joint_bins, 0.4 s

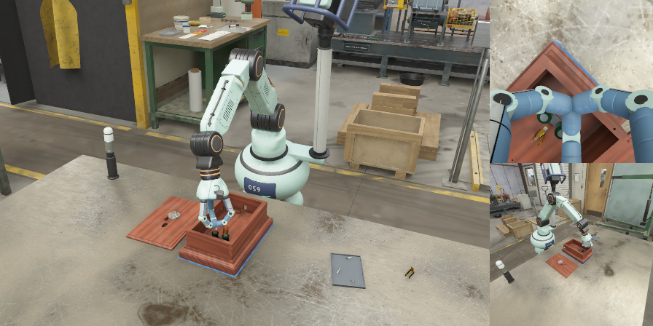R joints -2 27 87 19 42 67, 589 73 139, 24 23 -94, 24 -96 -17, 0, tips 0 -7 132, 7 4 133, -7 4 133. Torso joints 180. Base. Camera 1561 565 907, -82 -34 -45, -39 92 2

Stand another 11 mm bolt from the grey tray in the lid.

163 126 128 144 141 90 0 128 128 128 128 128 128 128 128 128 128 128 128 128
